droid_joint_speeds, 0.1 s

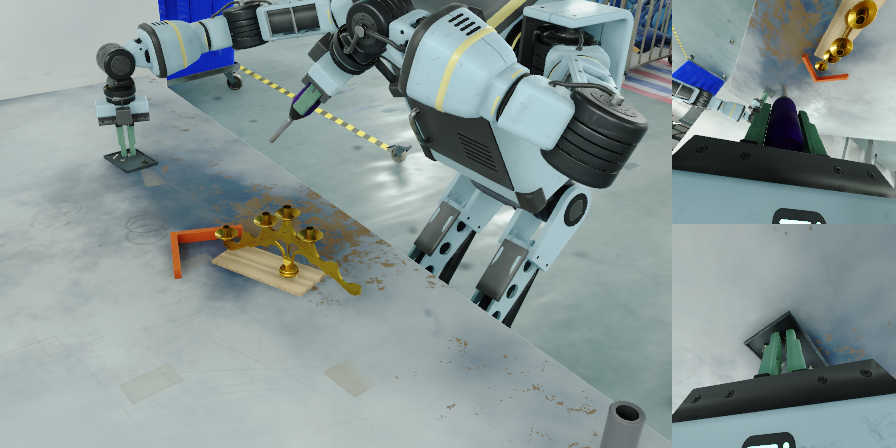R joints 93 60 -69 60 80 -82 103, 550 -561 775, 0 0 -100, -97 25 0, 8. L joints 119 52 -69 121 110 -64 10, 445 86 1070, 10 -71 -70, 88 39 -27, 36. Torso joints 373. Base. Camera 1000 1012 1442, -48 -73 -48, -84 54 1

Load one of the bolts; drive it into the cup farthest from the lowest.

[0.00, 0.00, 0.00, -0.01, 0.00, 0.00, 0.00, 1.00, 0.00, 0.00, 0.00, 0.00, 0.00, 0.00, 0.00, 1.00, 0.000, 0.000, 0.000, 0.00]
